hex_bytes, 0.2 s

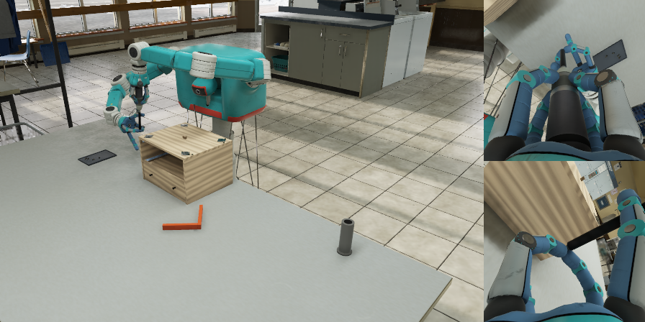R -452 667 1718, 75 13 -65, -62 -22 -76, 0, tips 0 -5 111, 76 0 122, 0 5 111, -84 0 118. L -437 524 1708, -13 99 7, -51 0 -86, 22, tips 0 16 122, 17 0 122, 0 -20 122, -19 0 122. Base. Camera 1588, 0 43 90, 100 0 0

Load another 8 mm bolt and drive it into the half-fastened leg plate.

805801801800800800FFF8008008008008008008008008008008008008008008008158066DEF16800801800800800800800800800800800800800800800
